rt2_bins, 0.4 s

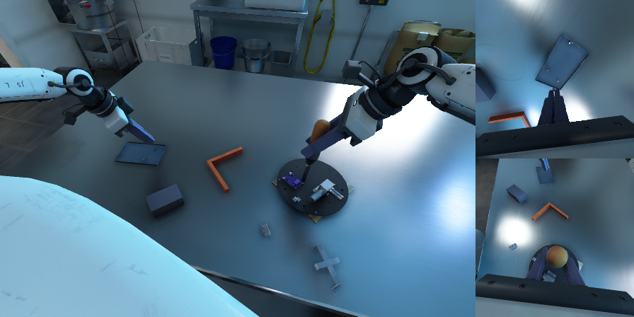R 568 105 930, -4 50 -87, 100 9 1, 34. L 424 567 836, 39 -10 -91, 41 91 8, 3. Base. Head 33 48. Camera 137 43 1318, 57 37 -74, 54 -84 0

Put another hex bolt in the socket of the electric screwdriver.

0 127 127 147 128 128 128 255 127 91 127 148 121 34 244 128 128 128 128 128
